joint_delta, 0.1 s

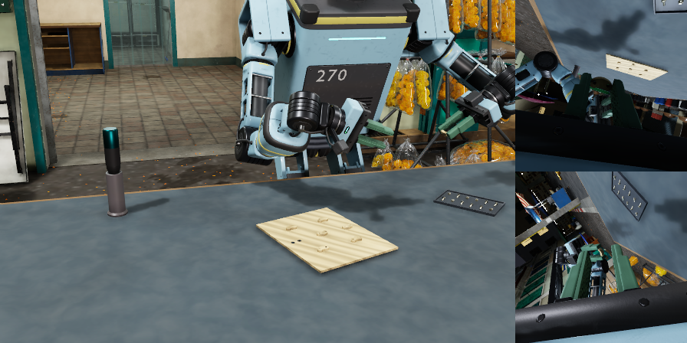R joints 54 12 -7 98 84 -93 52, 508 -77 189, 0 94 -34, -28 -33 -90, 26. L joints 51 49 -25 119 100 -72 -39, 418 149 168, 0 -83 -56, 99 8 -12, 26. Torso joints 412. Base. Camera 1589 -647 513, -92 23 -32, 24 97 0

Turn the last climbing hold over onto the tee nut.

R447457532540555540401500 L509421496470515538468495 B500500500
